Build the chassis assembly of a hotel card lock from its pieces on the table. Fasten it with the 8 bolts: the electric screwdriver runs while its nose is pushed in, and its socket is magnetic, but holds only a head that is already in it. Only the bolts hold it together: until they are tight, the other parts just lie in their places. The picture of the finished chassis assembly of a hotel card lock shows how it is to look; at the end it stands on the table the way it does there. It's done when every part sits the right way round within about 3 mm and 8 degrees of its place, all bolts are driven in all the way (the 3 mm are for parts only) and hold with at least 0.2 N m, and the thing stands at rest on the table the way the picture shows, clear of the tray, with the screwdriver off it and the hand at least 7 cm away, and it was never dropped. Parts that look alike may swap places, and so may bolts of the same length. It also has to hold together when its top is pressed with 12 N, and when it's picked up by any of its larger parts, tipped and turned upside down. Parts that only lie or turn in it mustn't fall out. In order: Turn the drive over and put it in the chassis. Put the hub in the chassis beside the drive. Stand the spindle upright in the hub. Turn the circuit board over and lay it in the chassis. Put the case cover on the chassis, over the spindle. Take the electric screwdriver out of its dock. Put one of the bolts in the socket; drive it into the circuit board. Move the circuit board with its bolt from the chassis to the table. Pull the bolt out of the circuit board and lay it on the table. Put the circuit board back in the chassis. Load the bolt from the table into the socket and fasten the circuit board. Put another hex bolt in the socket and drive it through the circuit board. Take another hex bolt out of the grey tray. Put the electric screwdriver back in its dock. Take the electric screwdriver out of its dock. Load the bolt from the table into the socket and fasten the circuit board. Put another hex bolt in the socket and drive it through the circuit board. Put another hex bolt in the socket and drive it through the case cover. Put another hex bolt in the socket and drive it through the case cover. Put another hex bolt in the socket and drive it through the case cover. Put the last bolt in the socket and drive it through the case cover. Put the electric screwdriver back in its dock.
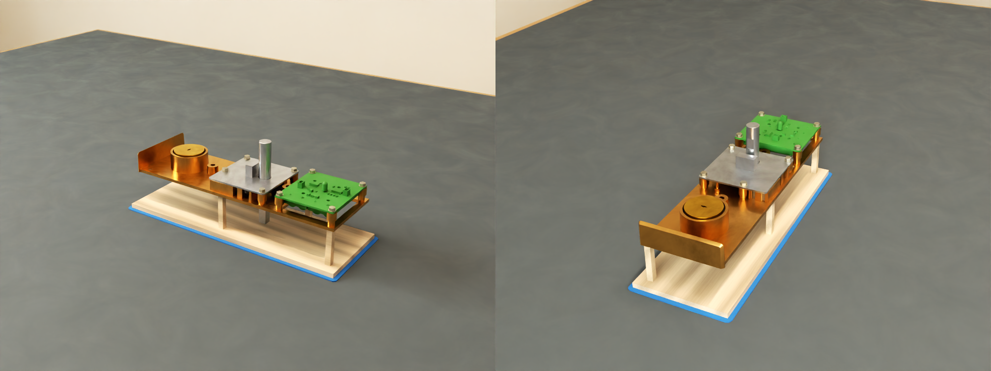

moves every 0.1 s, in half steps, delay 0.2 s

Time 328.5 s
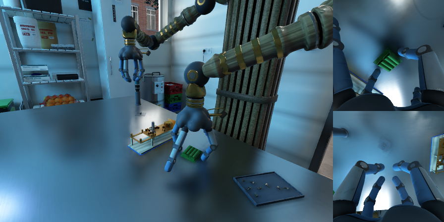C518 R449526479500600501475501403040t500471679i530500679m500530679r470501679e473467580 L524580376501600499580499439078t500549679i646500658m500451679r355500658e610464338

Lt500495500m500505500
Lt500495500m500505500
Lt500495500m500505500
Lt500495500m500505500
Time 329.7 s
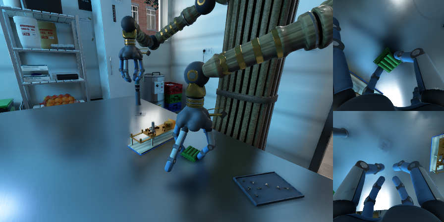C518 R449526479500600501475501403040t500471679i530500679m500530679r470501679e473467580 L524580376501600499580499439051t500534678i642500661m500464678r358500661e610464338

Li492500506r508500506
Li492500505r508500505
Li492500505r508500505
Li492500505r508500505
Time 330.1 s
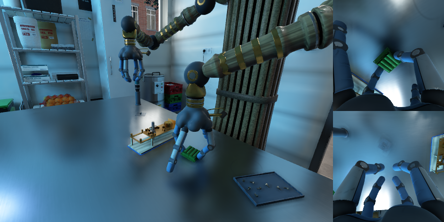C518 R449526479500600501475501403040t500471679i530500679m500530679r470501679e473467580 L524580376501600499580499439051t500534678i633500668m500464678r367500668e610464338

Li492500505r508500505
Li491500505r508500504
Li494500503r505500502
Lr503500501
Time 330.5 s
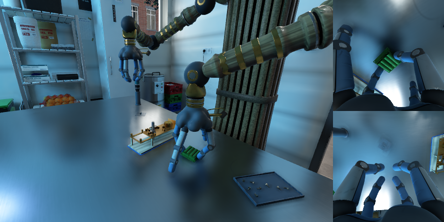C518 R449526479500600501475501403040t500471679i530500679m500530679r470501679e473467580 L524580376501600499580499439051t500534678i623500674m500464678r377500674e610464338

Li497500501r504500502
hold
Li498500501r503500501
hold
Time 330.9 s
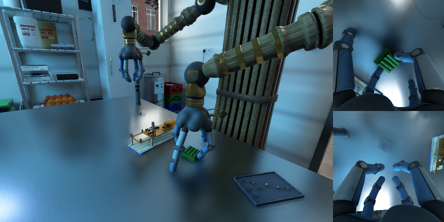C518 R449526479500600501475501403040t500471679i530500679m500530679r470501679e473467580 L524580376501600499580499439051t500534678i617500677m500464678r383500677e610464338

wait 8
Lt500489496m500515494
Lm500516494
hold
Lt500489495
hold
hold
hold
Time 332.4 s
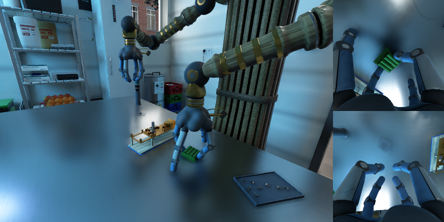C518 R449526479500600501475501403040t500471679i530500679m500530679r470501679e473467580 L524580376501600499580499439050t500534678i616500677m500464678r385500677e610464338

hold
hold
hold
hold
hold
hold
hold
hold
Lt500489495m500517492
Lm500518492
hold
Lt500488495
Lm500517493
hold
hold
hold
hold
hold
hold
hold
hold
hold
hold
Lm500518492
Lm500519492
Lt500487494
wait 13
L502498500502500502500
L504498499506500509500
L506498499511500516500
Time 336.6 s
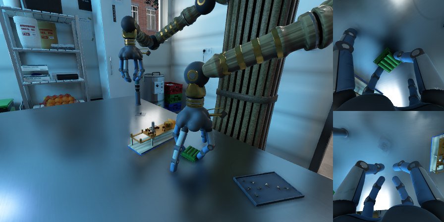C518 R449526479500600501475501403040t500471679i530500679m500530679r470501679e473467580 L524580376500600500580500439050t500534678i616500677m500464678r385500677e610464338

L508496498516500521500
L507494497519500527500
L507494497522500528500
L507496497522500528500t500493497m500512496
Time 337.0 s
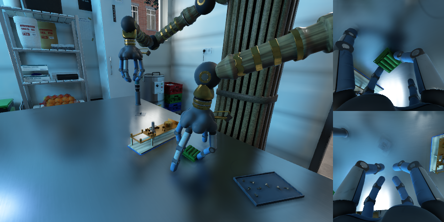C518 R449526479500600501475501403040t500471679i530500679m500530679r470501679e473467580 L525579376486598511578518440050t500534678i616500677m500464678r385500677e625466337

L506498499519500525500t500499500m500502500
L504498499514500518500t500501501m500500499
L504500499505500505500t500502500m500499499
L504502499497500494500t500503500m500499499
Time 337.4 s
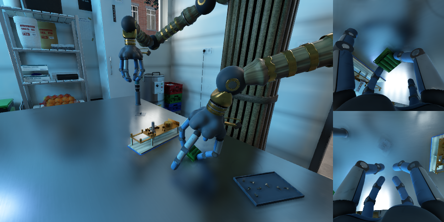C518 R449525479500600501475501403040t500471679i530500679m500530679r470501679e473467580 L525578375469592523573538444052t500534678i616500677m500462679r385500677e640469338

L504500499492500489500t500504500m500499499
L506498497489500488500t500511501i510500495m500494500r490500495
L507498497489500486500t500519501i517500491m500487500r483500491e457482490
L507498497487500484500t500526501i521500487m500483501r483500490
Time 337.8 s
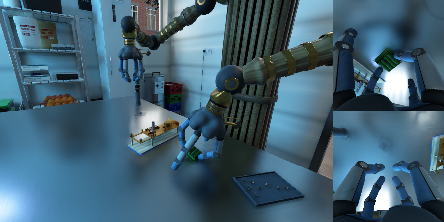C518 R449526479500600501475501403040t500471679i530500679m500530679r470501679e473467580 L526578375476595519576531442059t500538678i618500676m500459678r383500676e636468337

L507500497487500484500t500530500i518500487m500482501r484500489
L508504498489500484500t500528499i512500491m500486500r487500491
L507506497489500486500t500522499i508500493r491500493
L507506497489500486500i504500496r493500495
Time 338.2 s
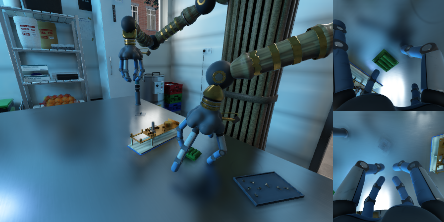C518 R449526479500600501475501403040t500471679i530500679m500530679r470501679e473467580 L528578374487599510578516440110t500569678i641500662m500440679r361500663e627464336

L507504497491500487500t500503500i502500498
L506504497492500489500t500489501i503500497
L507504497492500489500t500485502i503500497
L509498494495500493500i505500496
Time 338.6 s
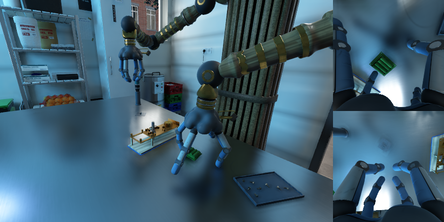C518 R449526479500600501475501403040t500471679i530500679m500530679r470501679e473467580 L529580372497600503580504440122t500577677i642500661m500436679r354500658e619463336

L511490494497500496500i503500497r499500499
L511478494498500498500t500498500
L507460497i505500496
L504452499i505500496
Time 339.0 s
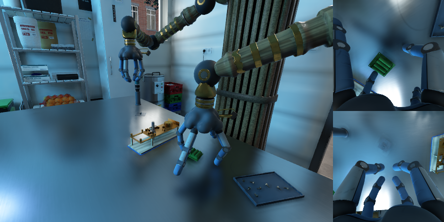C518 R449526479500600501475501403040t500471679i530500679m500530679r470501679e473467580 L531578371500600500580499439111t500566679i640500662m500435679r355500659e618461335

L502460502
L502474502i503500497e493482493
L500486500
hold
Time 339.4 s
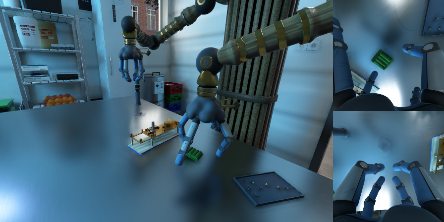C518 R449526479500600501475501403040t500471679i530500679m500530679r470501679e473467580 L532569371500600499580499439110t500565679i645500659m500435679r355500659e619456333

hold
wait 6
Lt500497500m500503500
L496496499t500495500m500505500
L487494498t500499500m500501500
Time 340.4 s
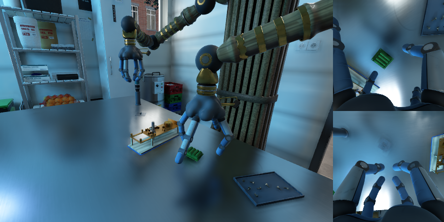C518 R449526479500600501475501403040t500471679i530500679m500530679r470501679e473467580 L531569371500600499580499439109t500564679i646500658m500436679r355500659e619456332

L481492498t500491498i497500503m500513498r501500500
L479490498t500483496i492500506m500525494r504500503
L481490498t500479495m500529492r507500506
L485494499t500506502i503500497m500491502r497500497
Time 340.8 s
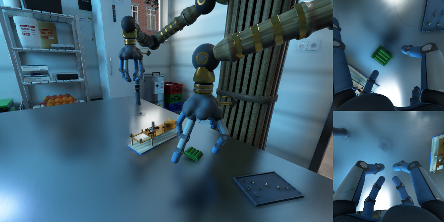C518 R449526479500600501475501403040t500471679i530500679m500530679r470501679e473467580 L527567370501600499580499439084t500553677i643500660m500449677r360500663e616456333

L494496499r494500495
Lr494500495
hold
Lr495500496
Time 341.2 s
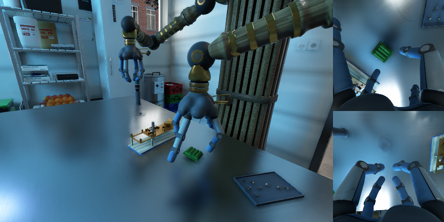C518 R449526479500600501475501403040t500471679i530500679m500530679r470501679e473467580 L525567370501600499580499439096t500558679i645500658m500443678r360500663e614455333

Lr495500496
Lr495500496
hold
hold
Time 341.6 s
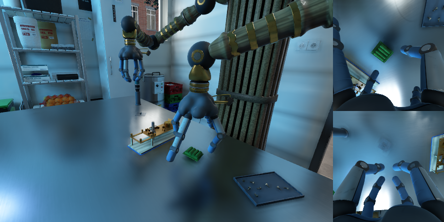C518 R449526479500600501475501403040t500471679i530500679m500530679r470501679e473467580 L525567370500600499580499439099t500559679i645500658m500441679r355500659e614455333

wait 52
L503500504t500495500m500504500
L503500507500498500500
L505504515500494500500m500504500
L504508522500492500500t500495499i499500501m500508499r502500501
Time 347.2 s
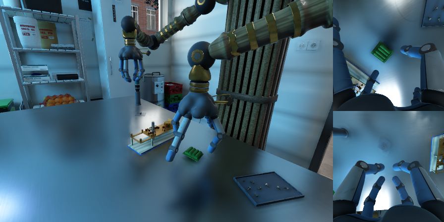C518 R449526479500600501475501403040t500471679i530500679m500530679r470501679e473467580 L525567370500600499580499440095t500557679i645500658m500442679r354500657e614456333

L505514524500492500500t500488497i494500505m500518496r506500505
L504516520500494500500t500501500i501500500m500500501r499500499
L505516513500496500500t500504501
L503512507m500491502
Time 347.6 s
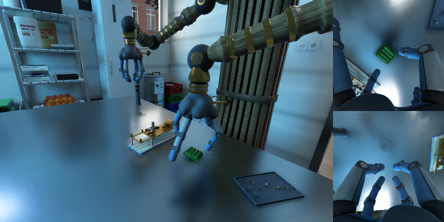C518 R449526479500600501475501403040t500471679i530500679m500530679r470501679e473467580 L526569375501600500583499444073t500547677i643500660m500455677r357500660e614459335

L503506504r499500499
L502502500
L502500500
hold
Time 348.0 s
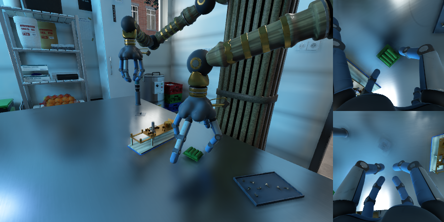C518 R449526479500600501475501403040t500471679i530500679m500530679r470501679e473467580 L526572376501600499584499445087t500553679i646500658m500446679r354500657e613461335

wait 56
L502504500
L502512500
L502520502
L502526502
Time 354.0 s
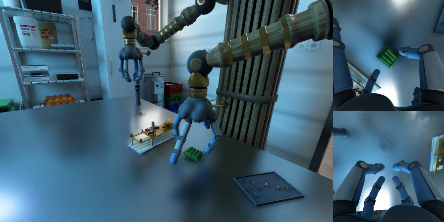C518 R449526479500600501475501403040t500471679i530500679m500530679r470501679e473467580 L526573376501600500584499445087t500553679i646500658m500446679r354500657e613462336

L502526502e491510506
L502522500
L502514500
L502508500
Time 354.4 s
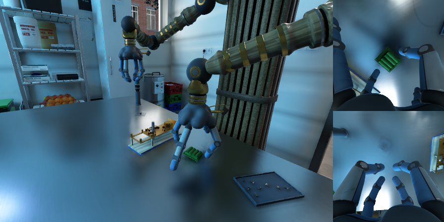C518 R449526479500600501475501403040t500471679i530500679m500530679r470501679e473467580 L526579376501600500584499445087t500553679i646500658m500446679r354500657e612464337

L502504500
hold
hold
hold
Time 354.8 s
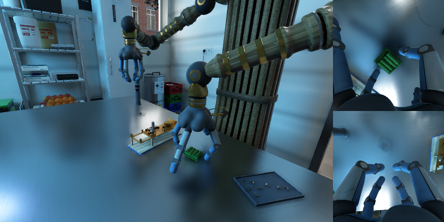C518 R449526479500600501475501403040t500471679i530500679m500530679r470501679e473467580 L526580376501600500584499445087t500553679i646500658m500446679r354500658e612465338

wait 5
Lm500501500
Lt500495500m500505500
hold
Lt500495500m500505500
Lt500495500m500505500
Lt500496500m500505500
Lt500496500m500505500
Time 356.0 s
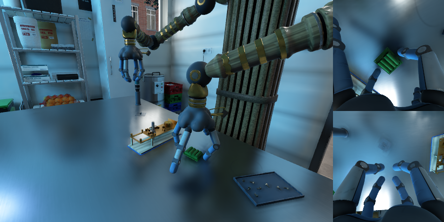C518 R449526479500600501475501403040t500471679i530500679m500530679r470501679e473467580 L526580376501600500584499445077t500548679i646500658m500452679r354500657e612465338

Lt500496500m500505500
Lt500496500m500505500
Lt500496500m500505500
Lt500496500m500505500
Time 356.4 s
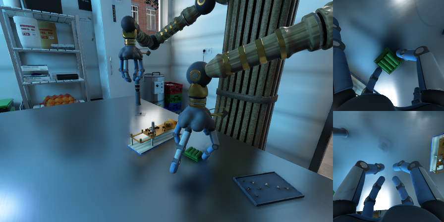C518 R449526479500600501475501403040t500471679i530500679m500530679r470501679e473467580 L526580376501600500584499445065t500542679i646500658m500458679r354500657e612465338

Lt500496500m500505500
Lt500496500m500505500
Lt500496500m500505500
Lt500499500m500502499
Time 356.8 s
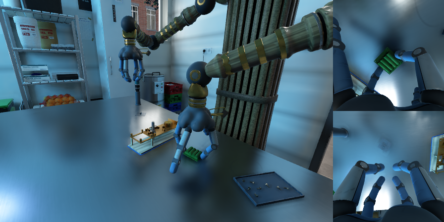C518 R449526479500600501475501403040t500471679i530500679m500530679r470501679e473467580 L526580376501600500584499445054t500537679i646500658m500463679r354500658e612465338

Lt500496498i497500503m500508496r503500503
Lt500492496i493500506m500514494r507500506
Lt500490495i493500506m500515493r508500506
Lt500490496i492500506m500513495r508500506
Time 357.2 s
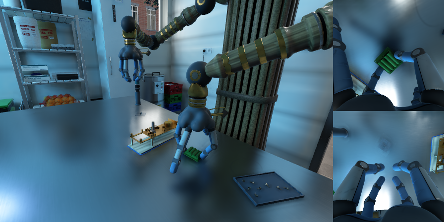C518 R449526479500600501475501403040t500471679i530500679m500530679r470501679e473467580 L526580376501600500584499445049t500535678i643500660m500467678r357500660e612465338

Li492500506m500508497r508500506
Li492500506m500504499r508500505
Lt500497500i492500505m500504499r508500505
Li492500505r508500505
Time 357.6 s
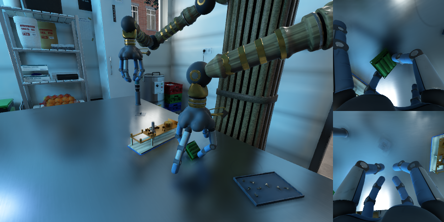C518 R449526479500600501475501403040t500471679i530500679m500530679r470501679e473467580 L526580376501600500584499445027t500526674i634500668m500479673r367500668e612465338

Lt500497499i493500504m500503499r508500505
Lt500496499i492500504m500504499r509500505
Lr509500504
Li494500503r507500503
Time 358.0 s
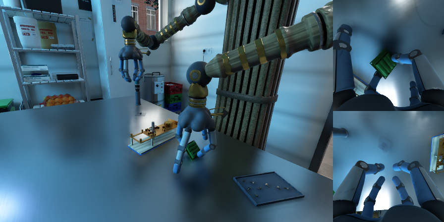C518 R449526479500600501475501403040t500471679i530500679m500530679r470501679e473467580 L526580376501600499584499445025t500525675i624500673m500480673r377500674e612465338

Lt500496499i494500503m500505498
Lm500506498
hold
Lt500495498
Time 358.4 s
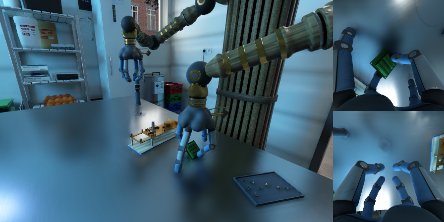C518 R449526479500600501475501403040t500471679i530500679m500530679r470501679e473467580 L526580376501600499584499445024t500524676i616500677m500480674r384500676e612465337

Lm500507497
hold
Lt500495498
hold
Lt500494498
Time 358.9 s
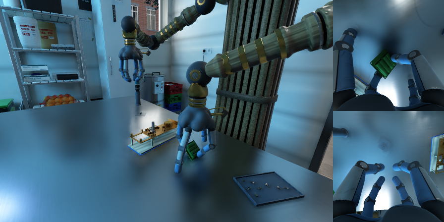C518 R449526479500600501475501403040t500471679i530500679m500530679r470501679e473467580 L526580376501600499584499445023t500524676i616500677m500481675r384500676e612465337

hold
Lm500507497
hold
Lt500494497m500509496
Lt500493497
Lm500510495
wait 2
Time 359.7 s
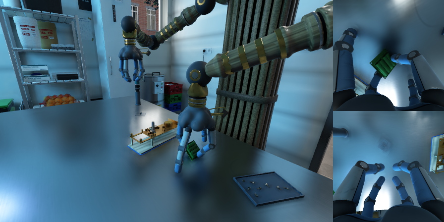C518 R449526479500600501475501403040t500471679i530500679m500530679r470501679e473467580 L526580376501600499584499445023t500523676i616500677m500481675r384500676e612465337

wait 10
Lt500492496
Lm500510495
Lt500491496
Lm500511494
hold
Lt500492496
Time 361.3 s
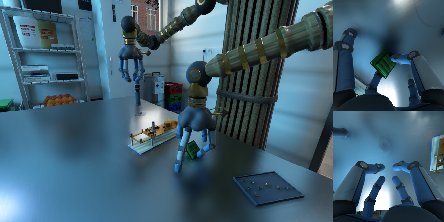C518 R449526479500600501475501403040t500471679i530500679m500530679r470501679e473467580 L526580376501600499584499445022t500523676i616500677m500481675r384500676e612464337

hold
hold
hold
hold
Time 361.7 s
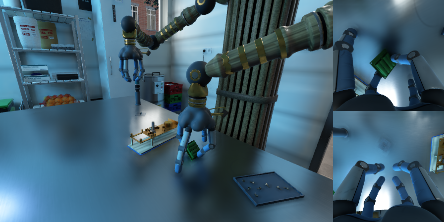C518 R449526479500600501475501403040t500471679i530500679m500530679r470501679e473467580 L526580376501600499584499445021t500523676i616500677m500482675r384500676e612464337

hold
hold
hold
Lm500510495
hold
Lt500491496m500511494
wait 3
Lt500491495
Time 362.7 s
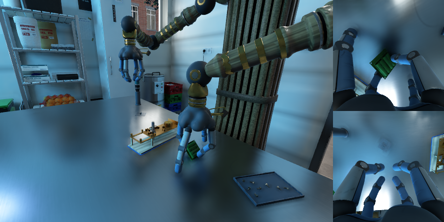C518 R449526479500600501475501403040t500471679i530500679m500530679r470501679e473467580 L526580376501600499584499445021t500523677i616500677m500482675r384500676e612464337

hold
hold
Lt500495498m500506497
hold
hold
